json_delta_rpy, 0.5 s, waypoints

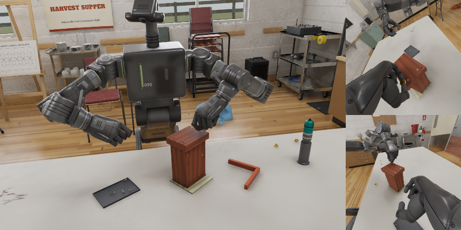R 490 -158 231, -56 32 -76, 50 86 0, 15, tips 17 26 106, 17 69 107, 6 43 74, -10 40 66, -22 39 59. L 466 140 204, -10 -4 -99, -34 94 -1, 5, tips 18 -33 106, 18 -61 108, 6 -45 63, -11 -43 56, -22 -42 51. Base. Camera 1331 -71 654, -91 10 -40, 13 99 -5

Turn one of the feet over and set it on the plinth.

{"right": {"position": {"x": 0.2, "y": -0.2, "z": -0.1}, "grip": 0.17, "thumb": {"thumb_x": -0.1, "thumb_y": -0.1, "thumb_z": 0.0}, "middle": {"middle_x": 0.0, "middle_y": -0.2, "middle_z": -0.5}, "ring": {"ring_x": 0.0, "ring_y": 0.0, "ring_z": 0.1}, "little": {"little_x": 0.2, "little_y": 0.0, "little_z": -0.6}}, "left": {"position": {"x": -0.6, "y": 0.9, "z": -4.8}, "rotation": {"roll": 1.3, "pitch": 3.3, "yaw": 0.0}, "grip": 0.00, "thumb": {"thumb_x": 0.1, "thumb_y": -5.7, "thumb_z": -2.6}, "index": {"index_x": 0.7, "index_y": 4.2, "index_z": -2.0}, "middle": {"middle_x": 0.0, "middle_y": 0.0, "middle_z": 0.3}, "ring": {"ring_x": -0.2, "ring_y": -0.2, "ring_z": -0.4}, "little": {"little_x": 0.5, "little_y": 0.0, "little_z": 0.1}}, "base": {"forward": 0.0, "left": -0.2, "turn_left": 0.0}}
